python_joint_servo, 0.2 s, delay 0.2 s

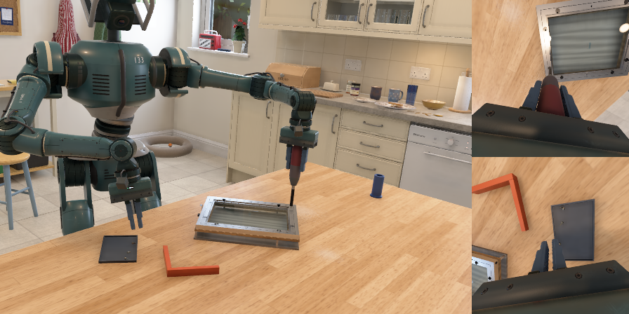R joints 59 24 -77 90 -126 78 76, 501 -55 73, 21 12 -97, -20 -97 -16, 9. L joints 79 62 -78 73 85 -90 -42, 510 455 199, 0 0 -100, -80 -60 0, 35. Torso joints 418. Base. Camera 1623 -395 614, -84 47 -28, 47 88 7
right.servo_j([1.034, 0.418, -1.342, 1.562, -2.193, 1.361, 1.322])
right.gripper.move(0.009)
left.servo_j([1.378, 1.079, -1.362, 1.282, 1.476, -1.578, -0.729])
left.gripper.move(0.035)
torso.move(0.418)
base.move(0.000, 0.000, 0.000)

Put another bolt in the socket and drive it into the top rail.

right.servo_j([1.030, 0.368, -1.299, 1.470, -2.180, 1.446, 1.538])
left.servo_j([1.380, 1.079, -1.361, 1.285, 1.476, -1.582, -0.719])
left.gripper.move(0.001)
